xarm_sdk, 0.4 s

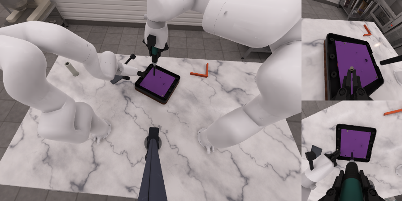R 409 24 320, -1 0 -100, -35 -94 0, 34. L 426 115 113, 28 -77 -58, -56 -62 55, 3. Camera -98 5 787, 44 4 -90, 8 -100 0
right.set_servo_cartesian([408.9, 23.8, 320.0, -179.9, 0.5, -20.3])
right.set_gripper_position(322)
left.set_servo_cartesian([426.5, 114.7, 113.1, 136.2, -37.0, -12.3])
left.set_gripper_position(28)

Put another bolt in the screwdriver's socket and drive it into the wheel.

right.set_servo_cartesian([408.9, 23.8, 321.0, -179.9, 0.5, -20.3])
right.set_gripper_position(0)
left.set_servo_cartesian([419.2, 91.2, 113.3, 138.6, -52.1, -21.9])
left.set_gripper_position(0)
